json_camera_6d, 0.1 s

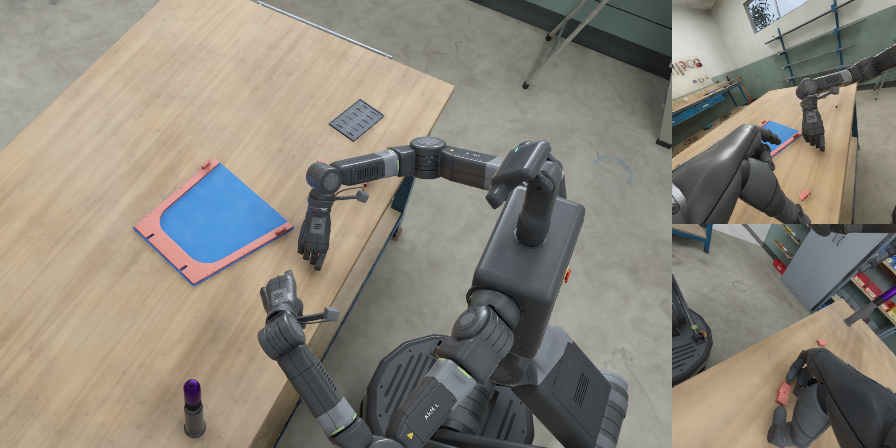R -46 87 1961, -12 59 80, -9 80 -60, 23, tips 16 20 106, 17 73 107, 6 43 74, -10 40 66, -21 39 59. L -88 162 1661, 14 25 96, 27 92 -28, 72, tips 15 13 123, 15 -106 123, 6 -44 74, -10 -40 66, -22 -39 60. Base. Camera 1631, 12 -58 -80
{"right": {"position": [-0.046, 0.087, 1.961], "rotation": [0.989, 0.139, 0.040, -0.088, 0.796, -0.600], "gripper": 0.023, "thumb": [0.016, 0.020, 0.106], "index": [0.017, 0.073, 0.107], "middle": [0.006, 0.043, 0.074], "ring": [-0.010, 0.040, 0.066], "little": [-0.021, 0.039, 0.059]}, "left": {"position": [-0.088, 0.162, 1.661], "rotation": [0.953, -0.295, -0.067, 0.265, 0.923, -0.280], "gripper": 0.072, "thumb": [0.015, 0.013, 0.123], "index": [0.015, -0.106, 0.123], "middle": [0.006, -0.044, 0.074], "ring": [-0.010, -0.040, 0.066], "little": [-0.022, -0.039, 0.060]}, "base": [0.000, 0.000, 0.000]}

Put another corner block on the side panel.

{"right": {"position": [-0.047, 0.088, 1.961], "rotation": [0.989, 0.140, 0.040, -0.088, 0.796, -0.599], "gripper": 0.023, "thumb": [0.016, 0.020, 0.106], "index": [0.017, 0.073, 0.107], "middle": [0.006, 0.043, 0.074], "ring": [-0.010, 0.040, 0.066], "little": [-0.021, 0.039, 0.060]}, "left": {"position": [-0.088, 0.162, 1.661], "rotation": [0.953, -0.295, -0.067, 0.265, 0.923, -0.280], "gripper": 0.072, "thumb": [0.015, 0.013, 0.123], "index": [0.015, -0.105, 0.123], "middle": [0.006, -0.044, 0.074], "ring": [-0.010, -0.040, 0.066], "little": [-0.022, -0.039, 0.060]}, "base": [0.000, 0.000, 0.000]}
